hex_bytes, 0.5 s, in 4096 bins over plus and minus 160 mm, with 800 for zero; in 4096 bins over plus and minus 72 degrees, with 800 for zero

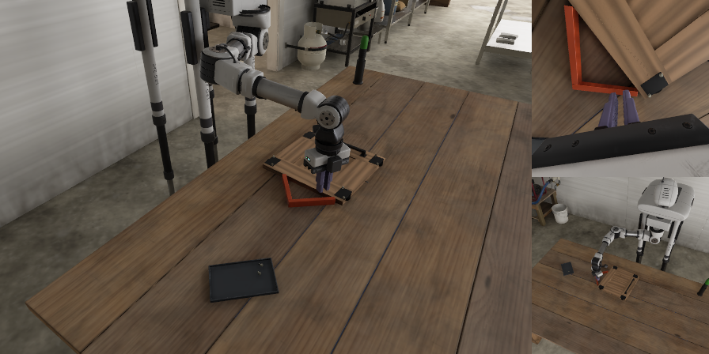R 159 613 773, 0 100 0, 90 0 44, 11. Base. Camera 672, 0 60 80, 100 0 0

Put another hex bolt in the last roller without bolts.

800800800800800800E707FE316803
